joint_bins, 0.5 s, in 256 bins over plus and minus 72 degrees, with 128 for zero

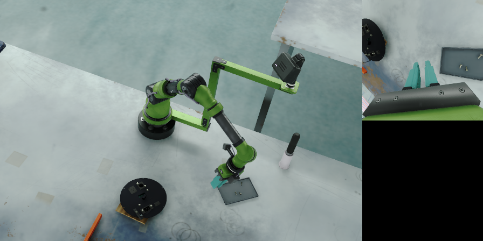R joints -54 39 15 85 -52 89 1, 245 363 853, 14 -34 -93, -74 58 -33, 16. Camera 1297 494 2383, -64 -19 -75, -37 92 9

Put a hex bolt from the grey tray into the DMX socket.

127 130 143 136 145 91 193 49
